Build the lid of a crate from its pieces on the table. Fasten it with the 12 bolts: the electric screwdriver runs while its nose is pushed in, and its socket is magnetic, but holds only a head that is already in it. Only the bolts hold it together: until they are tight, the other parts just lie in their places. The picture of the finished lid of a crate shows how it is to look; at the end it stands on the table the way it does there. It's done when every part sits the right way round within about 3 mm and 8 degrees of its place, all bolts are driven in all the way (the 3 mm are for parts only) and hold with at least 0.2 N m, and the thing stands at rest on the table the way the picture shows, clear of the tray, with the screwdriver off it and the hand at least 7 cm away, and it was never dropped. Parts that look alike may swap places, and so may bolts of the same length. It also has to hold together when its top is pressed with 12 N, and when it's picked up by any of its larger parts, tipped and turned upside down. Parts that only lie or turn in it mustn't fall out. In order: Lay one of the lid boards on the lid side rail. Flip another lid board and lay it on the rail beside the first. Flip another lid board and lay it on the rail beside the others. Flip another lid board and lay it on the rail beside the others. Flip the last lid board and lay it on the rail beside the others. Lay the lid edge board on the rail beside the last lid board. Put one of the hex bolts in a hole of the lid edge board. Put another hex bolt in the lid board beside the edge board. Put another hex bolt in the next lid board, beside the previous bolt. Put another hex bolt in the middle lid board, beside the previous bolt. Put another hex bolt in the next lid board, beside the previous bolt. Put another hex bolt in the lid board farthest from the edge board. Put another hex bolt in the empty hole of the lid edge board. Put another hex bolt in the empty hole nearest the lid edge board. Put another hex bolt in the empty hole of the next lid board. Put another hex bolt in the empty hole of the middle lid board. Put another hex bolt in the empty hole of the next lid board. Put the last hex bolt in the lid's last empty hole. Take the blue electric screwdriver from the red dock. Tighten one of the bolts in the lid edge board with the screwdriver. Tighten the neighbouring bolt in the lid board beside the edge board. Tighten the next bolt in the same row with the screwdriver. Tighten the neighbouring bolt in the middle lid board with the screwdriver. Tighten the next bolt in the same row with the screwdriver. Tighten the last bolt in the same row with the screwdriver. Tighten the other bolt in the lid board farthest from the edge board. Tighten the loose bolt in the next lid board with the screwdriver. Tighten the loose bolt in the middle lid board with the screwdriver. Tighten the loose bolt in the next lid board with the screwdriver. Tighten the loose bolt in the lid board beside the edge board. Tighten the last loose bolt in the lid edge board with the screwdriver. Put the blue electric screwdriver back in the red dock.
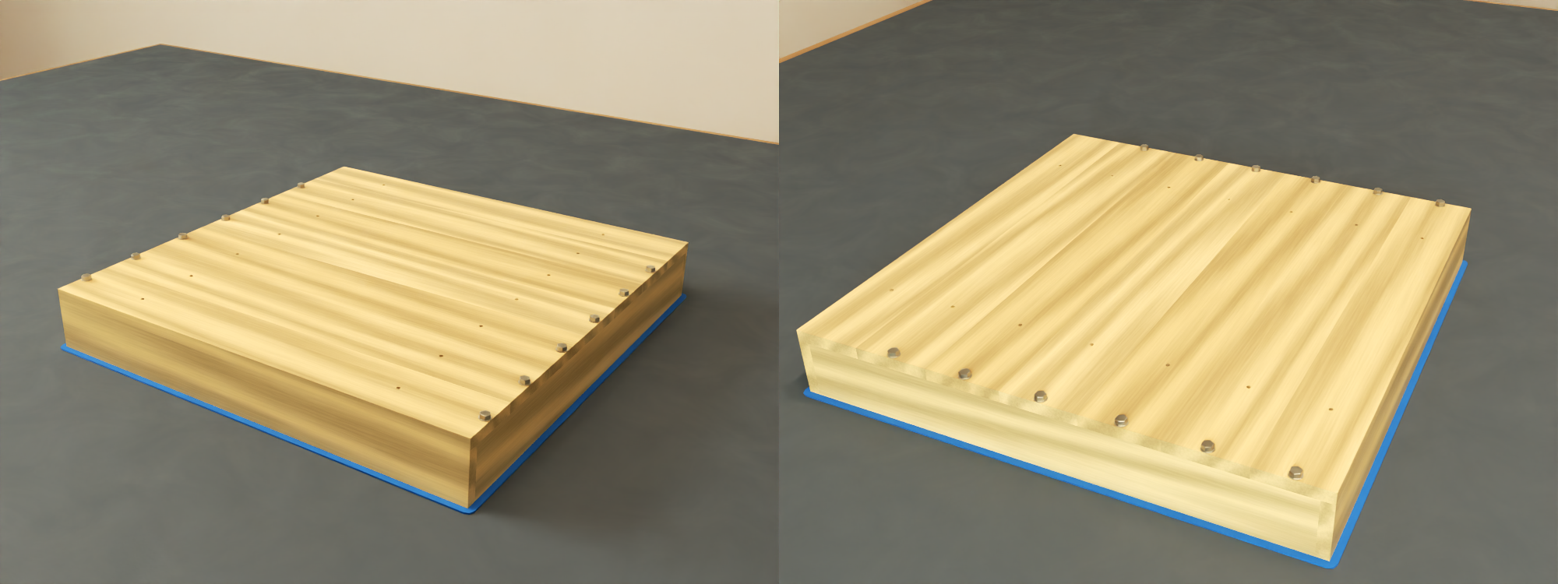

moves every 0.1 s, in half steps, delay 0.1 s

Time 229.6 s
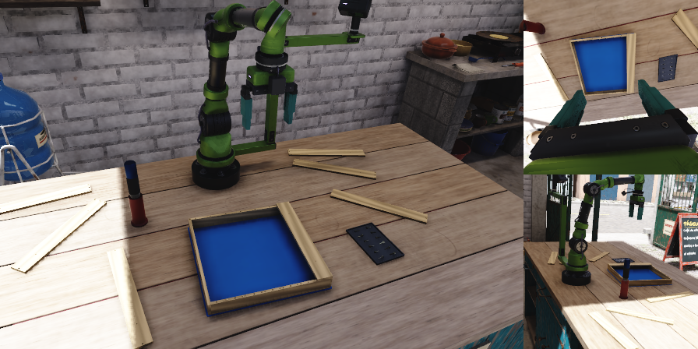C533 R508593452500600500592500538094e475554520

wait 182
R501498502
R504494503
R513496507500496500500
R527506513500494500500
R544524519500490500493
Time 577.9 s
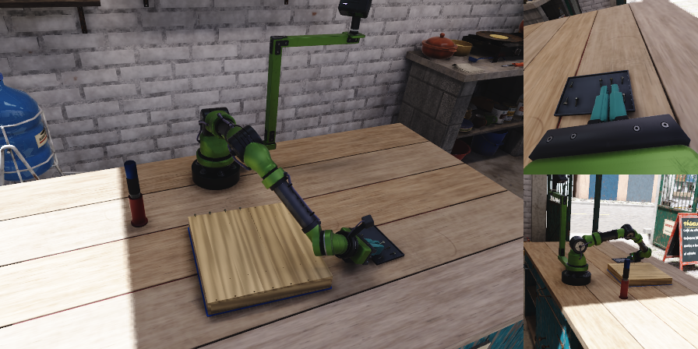C533 R590680444579544543547500412006e495612463

R500502500
hold
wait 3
R500500500500500500514
R500500500500500500504
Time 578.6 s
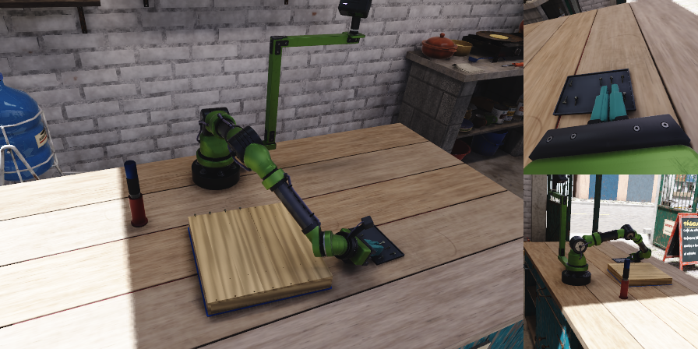C533 R590680444579544542547500412006e495612463

hold
hold
hold
hold
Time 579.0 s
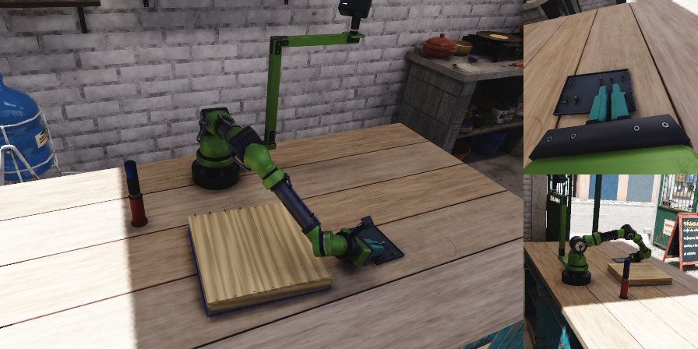C533 R590680444579544542547500412010e495612463

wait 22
R498496501
R497490504
R491482509500500500505
R481478519
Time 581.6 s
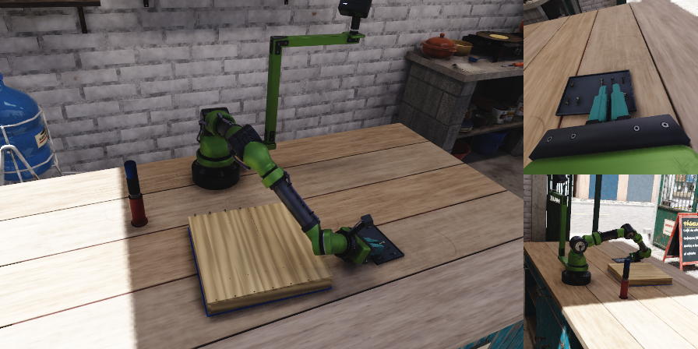C533 R590679445579545542547500412010e495611463

R473480526500500500504
R470488529e463468499
R475498525
R485504515
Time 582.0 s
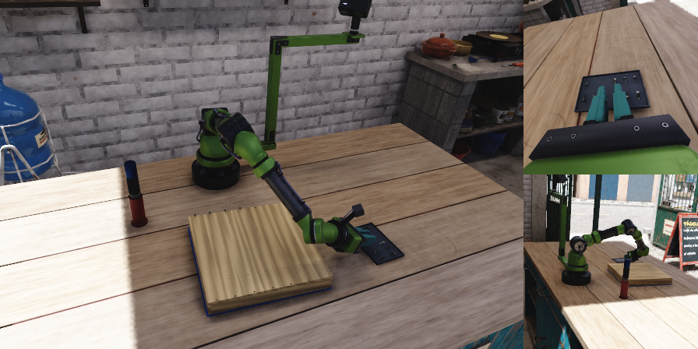C533 R584675450579545542547500412015e489604463

R495504507
hold
hold
hold
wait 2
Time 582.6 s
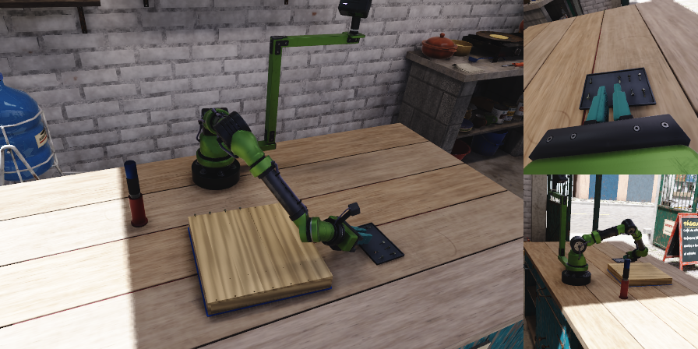C533 R583676452579545542547500412014e487603463

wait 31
R504502495500502500500
R512502489500504500500
R523502479500506500500
R532502467500508500500
R530504468500508500500
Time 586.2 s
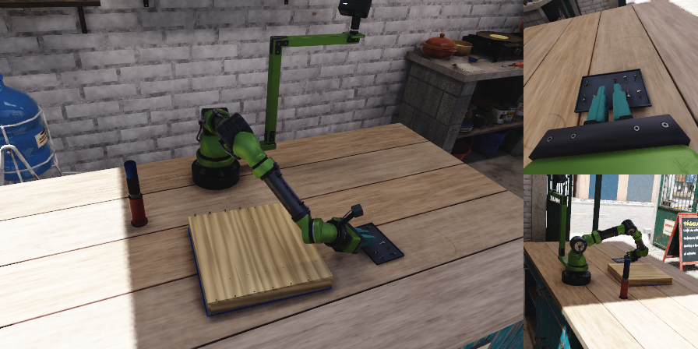C533 R585676449580544540545500411014e489604463

R521506480
R510510490500502500500
R504514495
R501514497
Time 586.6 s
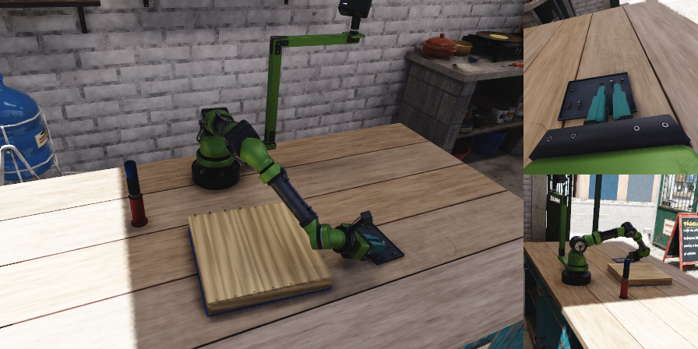C533 R590678445581545538542500409014e493609463

R500512500
R500510500
hold
R500504500
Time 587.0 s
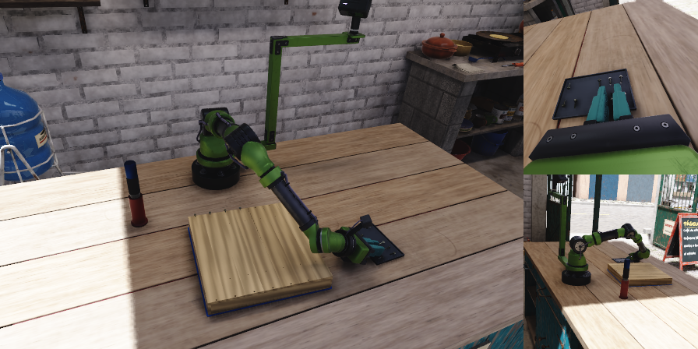C533 R590680444581544538542500409014e493611463

hold
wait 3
R498502501500500500486
hold
hold
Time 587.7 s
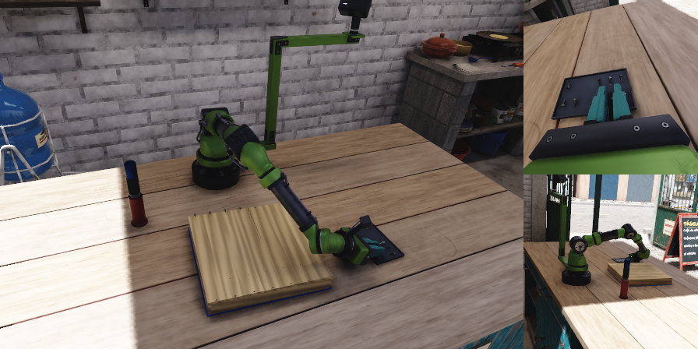C533 R590681444582544537542500409014e493611462

hold
hold
R500502500
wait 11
R500500500
R498494501499500503500
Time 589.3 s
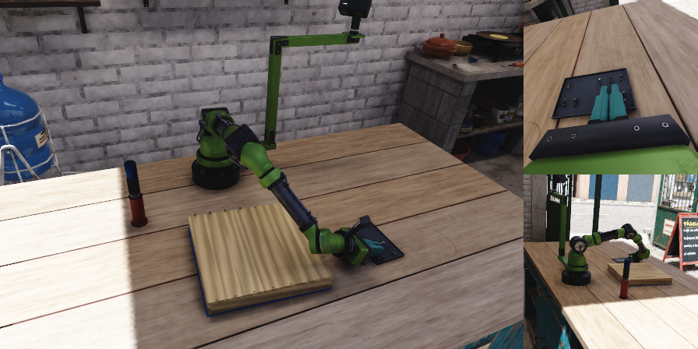C533 R590681444582544537542500409006e493611462

R493484504500502504500
R480468509503504510500
R462454513506504520500
R444450523507506530500
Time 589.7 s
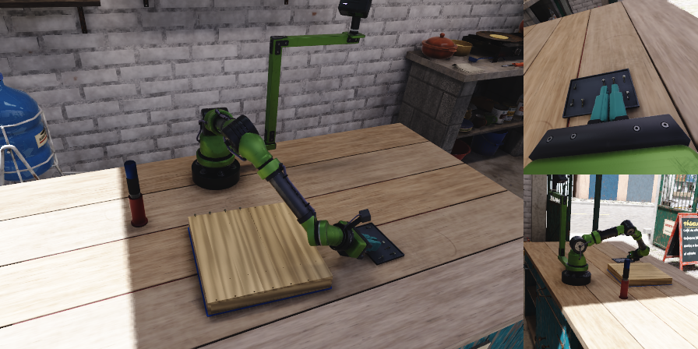C533 R587676446580549536540504408006e492605464

R428452531509510538500
R413462537508514545500
R405476539507514548500
R403488538508516550500
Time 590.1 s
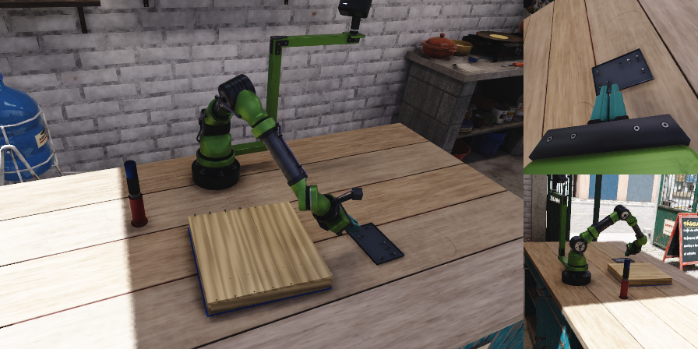C533 R570667452565568533528519406006e489583475

R399496540507520551500
R396498539503522553500
R395500538502522551500
R394500531501522549500
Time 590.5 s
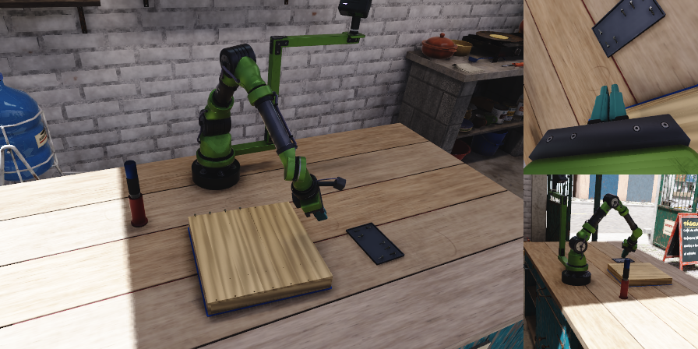C533 R548665460541587527503528404006e488568492

R392502526498524547500
R392502526493524547500
R392502528493524547500
R397500537490526546500
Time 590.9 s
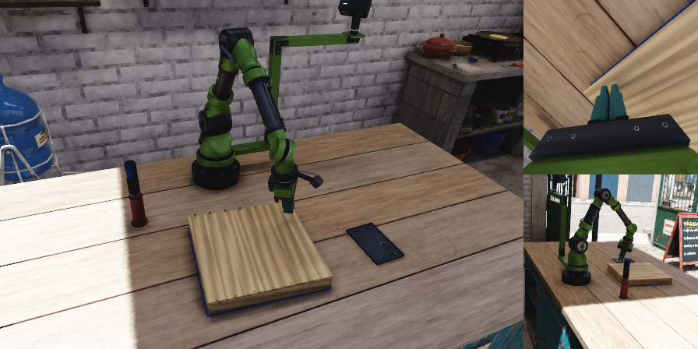C533 R525666467513597519477522405006e486560505

R405500546488526545500
R423502543488522538500
R444506535491518530500
R468508521494510519500
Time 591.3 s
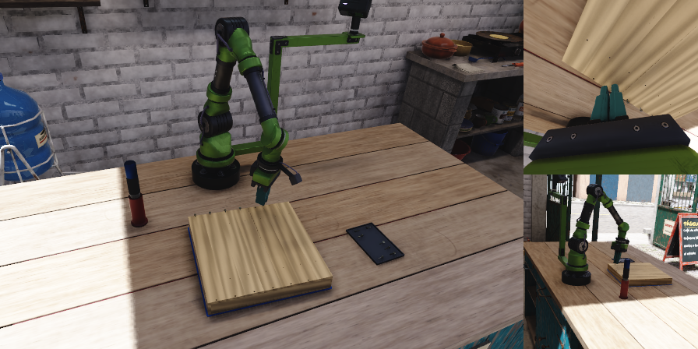C533 R506666475488599511456505410006e483556516

R487506509498504508500
R497504504
R501502502501500502500
hold
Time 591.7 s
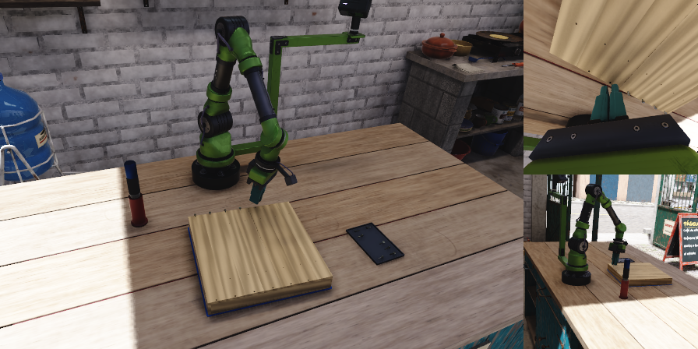C533 R503667478482598510453500412006e483556517

R500500500
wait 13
R505504497
R508510494
R511514494
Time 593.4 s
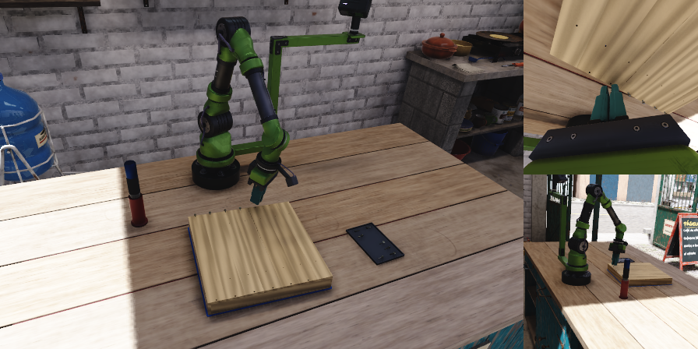C533 R504668477481598510453500412006e484556517

R509514495
R504514498
R498510501
R499506498
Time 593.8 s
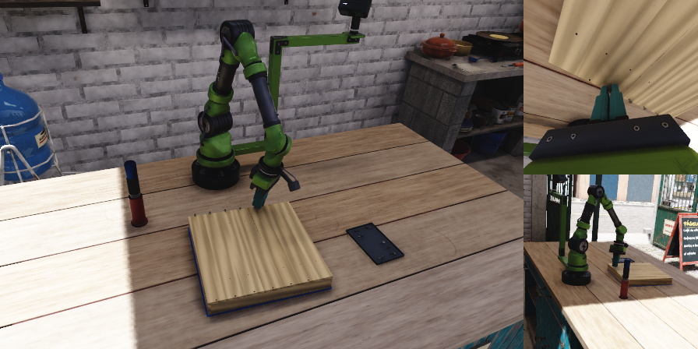C533 R505671476481598510453500412006e486557514

R503504496
R502502499
R501502502
R500502500
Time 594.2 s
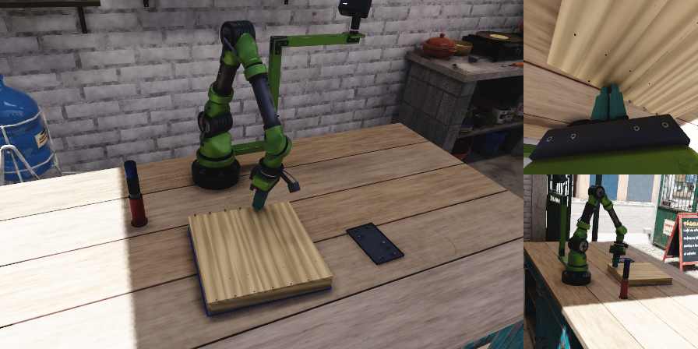C533 R505671476481598510453500412006e487558513

R499502498
R502502499
R503504501
R501504502
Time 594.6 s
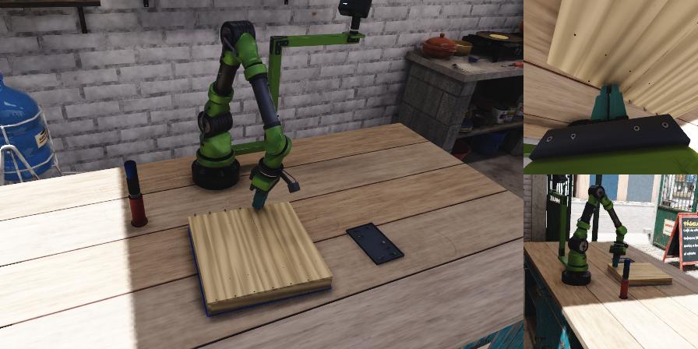C533 R505671476481598510453500412006e487558513

R499504503499500498500
R498508501
R500510500
hold
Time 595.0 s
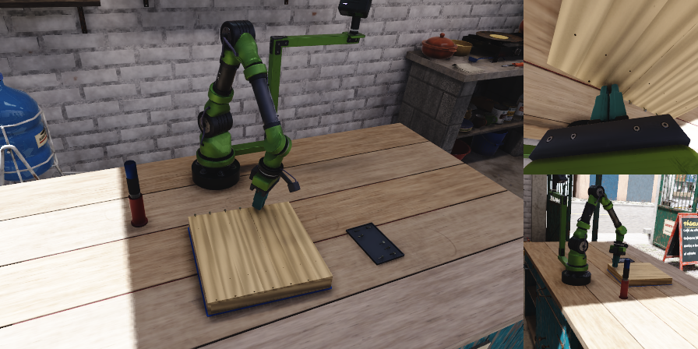C533 R505671476481598510453500412006e487558513

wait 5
R501508502
R501502502
R500500500
R498500501
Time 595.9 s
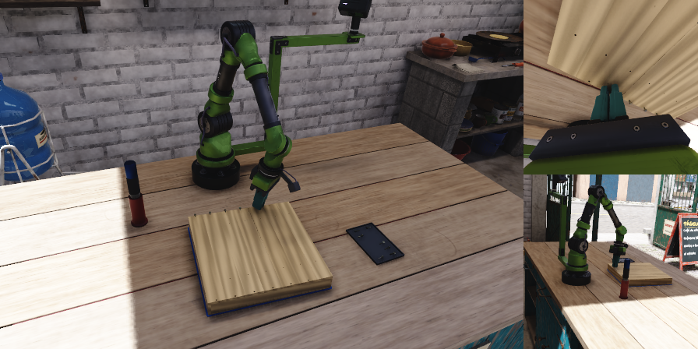C533 R506671476481598510453500412006e487558514

hold
R501500497
R503502496
R501502502
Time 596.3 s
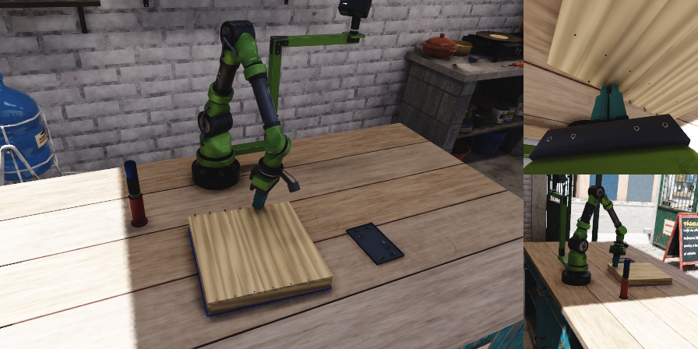C533 R506671476481598510453500412006e487558514

hold
R497502499
hold
R502502499
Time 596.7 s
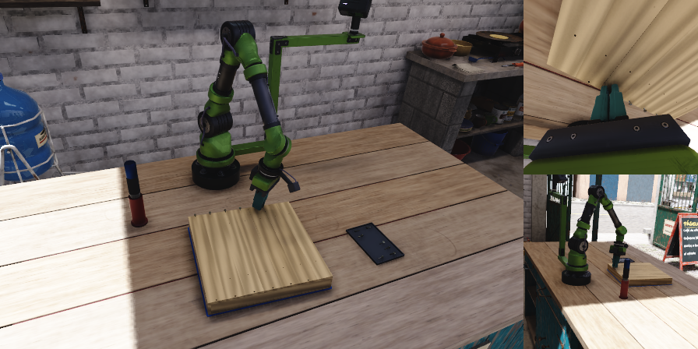C533 R505672476482598510453500412006e487558513

R504500503
R499500503
R496502502
R498504501
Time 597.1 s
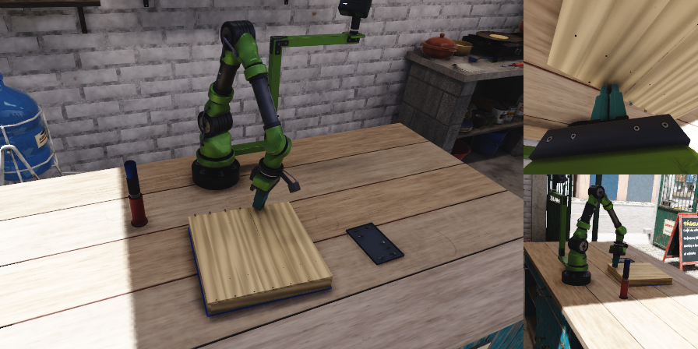C533 R506672476482598510453500412006e487558513

R500506500
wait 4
R500500500500500500515
R500500500500500500508
hold
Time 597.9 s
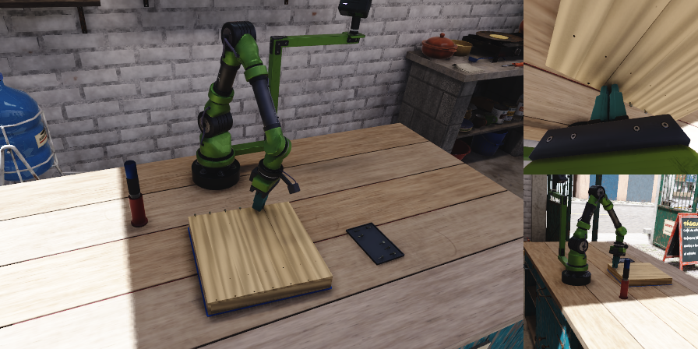C533 R505673476481598510453500412006e487558513

hold
hold
hold
hold
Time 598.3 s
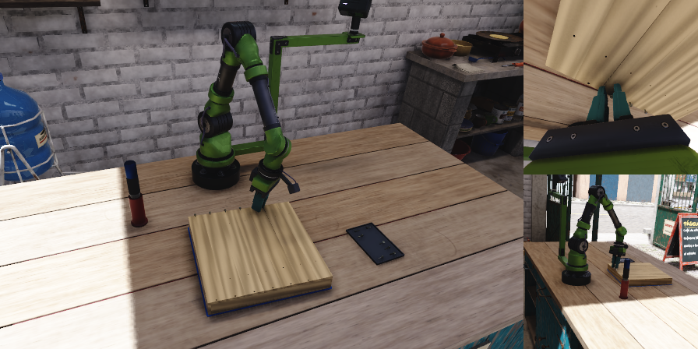C533 R505673476481598510453500412014e487558513

hold
hold
hold
hold
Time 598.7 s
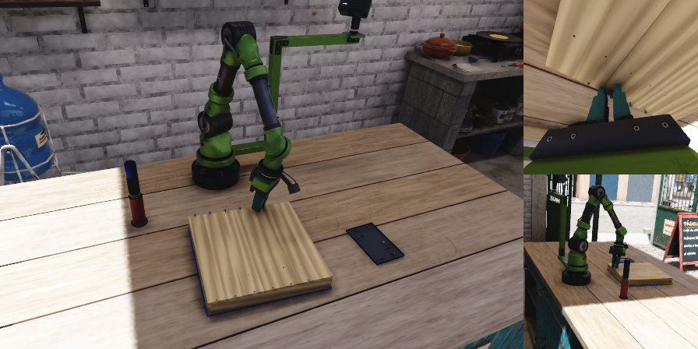C533 R505673476481598510453500412014e487558513

hold
hold
hold
hold
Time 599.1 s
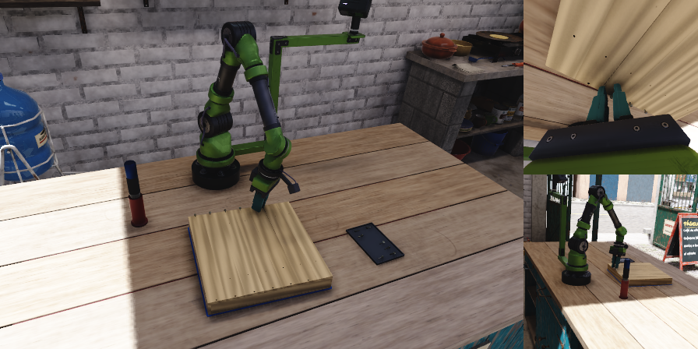C533 R506673476481598510453500412014e487558513

hold
hold
hold
hold
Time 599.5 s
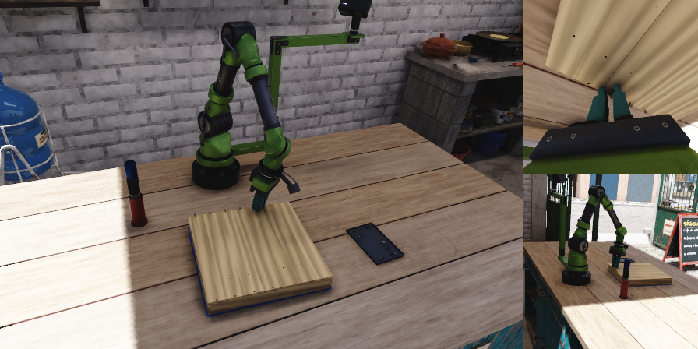C533 R505673476481598510453500412014e487558513

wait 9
R500498500
R502492499
R506486499503496496500
R518480495506492490500
R533476489508486482500
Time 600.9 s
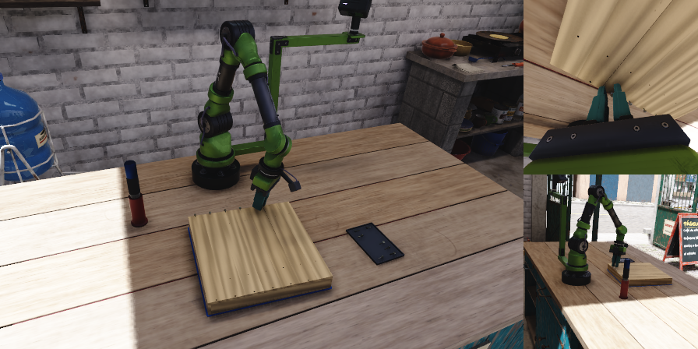C533 R507671476483598511455502411014e487557514

R549478485514478472500
R564484484517472464503
R571490485517470459500
R578492490515468456497
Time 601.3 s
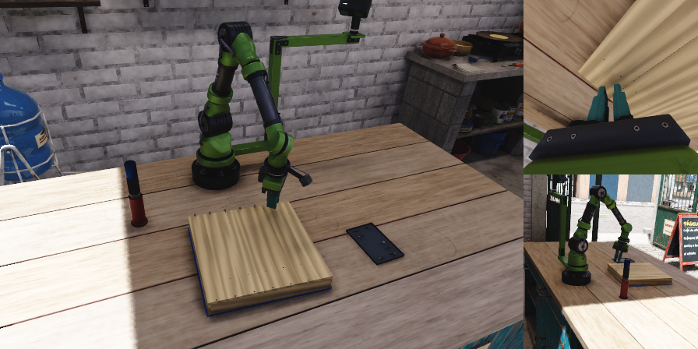C533 R518666473503598520473520406014e485558511

R585496498514468454500e497516456
R590498507511468453500
R591500513508470451500
R591500513505470450500
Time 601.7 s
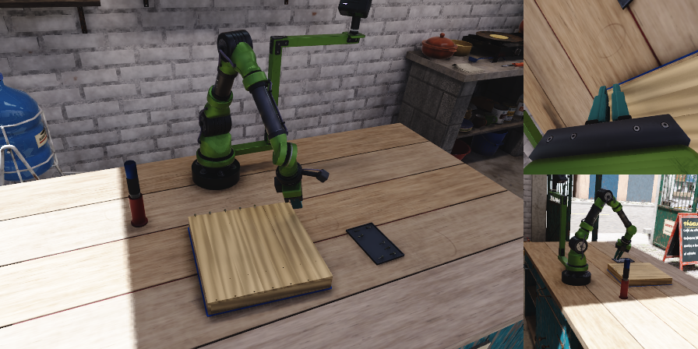C533 R537665473529590533506533406011e486562502

R587500506504472448500
R584502501501474447500
R582508497500476448500
R580514498497478447500
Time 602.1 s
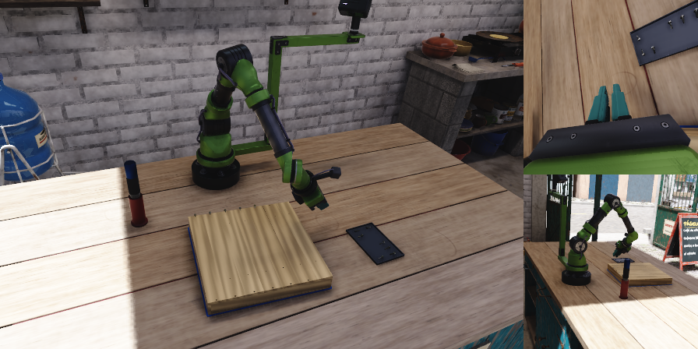C533 R556666474553573544537527411011e486568490

R576526498497482447500
R569534497496484450500
R554538496495488460500
R538536498495492473500
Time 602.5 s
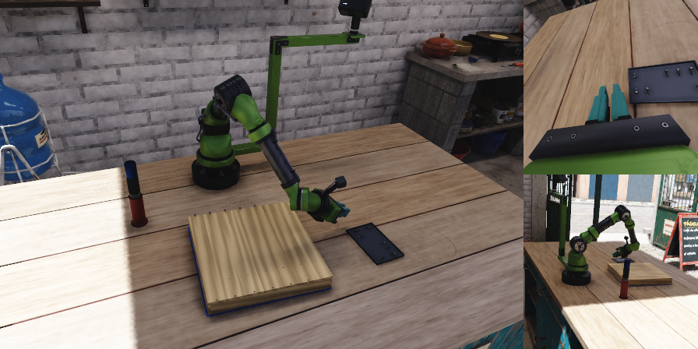C533 R572671473570551551555507417011e486583474

R521526500499496485500
R509516500
R503506501499500498500
hold
